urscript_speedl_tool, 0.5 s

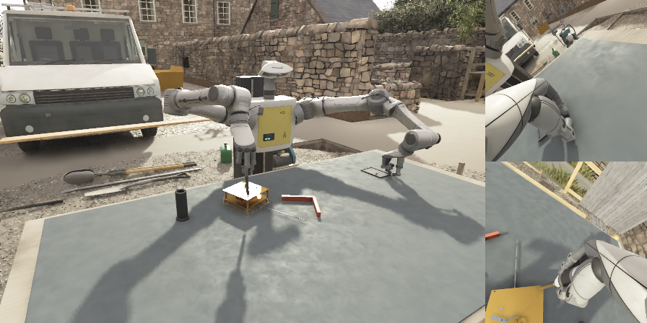R 8 359 952, -7 98 16, 24 18 -95, 19, tips 15 28 133, 27 64 136, 7 63 135, -12 46 61. L 710 543 1333, 0 100 0, 37 0 -93, 1, tips 18 -38 122, 19 -63 124, 7 -47 80, -11 -43 71. Base. Camera 549, 0 33 94, 100 1 0

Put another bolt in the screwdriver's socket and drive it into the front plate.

speedl(in_tool([0.002, 0.004, 0.005, 0.00, 0.00, 0.00]), a=5) # right
rq_move(243) # right
set_thumb([0.000, -0.002, 0.001]) # right
set_index([0.000, 0.000, 0.000]) # right
set_middle([0.000, 0.000, 0.000]) # right
set_ring([0.000, 0.000, 0.000]) # right
speedl(in_tool([0.000, 0.000, 0.000, 0.00, 0.00, 0.00]), a=5) # left
rq_move(252) # left
set_thumb([0.000, 0.000, 0.000]) # left
set_index([0.000, 0.000, 0.000]) # left
set_middle([0.000, 0.000, 0.000]) # left
set_ring([0.000, 0.000, 0.000]) # left
set_base([0.000, 0.000, 0.000])
